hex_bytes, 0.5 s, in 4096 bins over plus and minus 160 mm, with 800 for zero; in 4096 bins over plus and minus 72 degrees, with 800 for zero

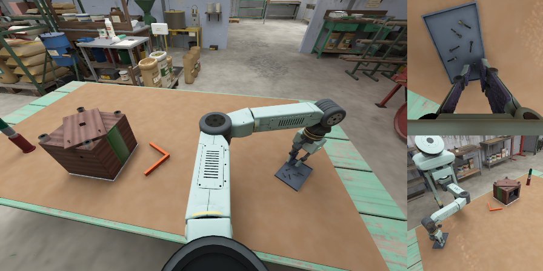R 392 525 406, 0 100 0, -50 0 87, 20. Base. Head 10 43. Camera 556, 0 68 73, 100 0 0

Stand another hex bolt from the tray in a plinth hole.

84D7FB8108008007F2EA8800800800800800
